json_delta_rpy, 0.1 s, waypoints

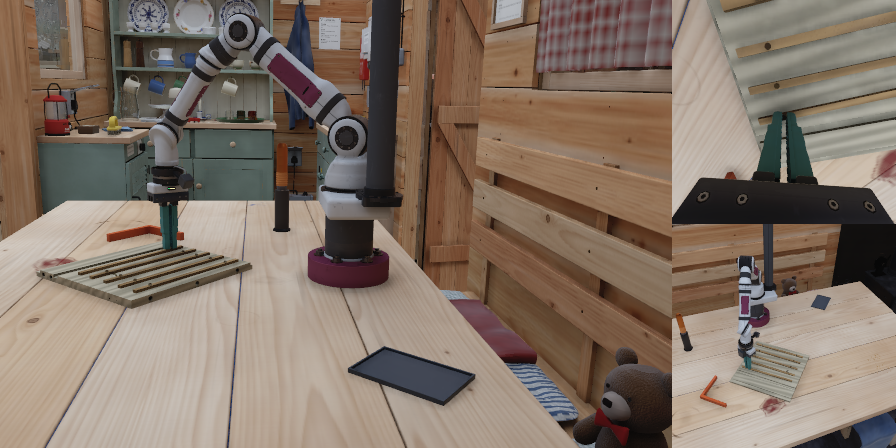R 384 -155 794, 1 0 -100, 86 51 1, 5. Camera 188 1221 1149, -13 -97 -22, -99 12 2

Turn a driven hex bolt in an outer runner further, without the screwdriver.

{"arm": {"position": {"x": 0.0, "y": 0.0, "z": 1.0}, "rotation": {"roll": 0.1, "pitch": 0.3, "yaw": -0.7}, "grip": 0.24}}
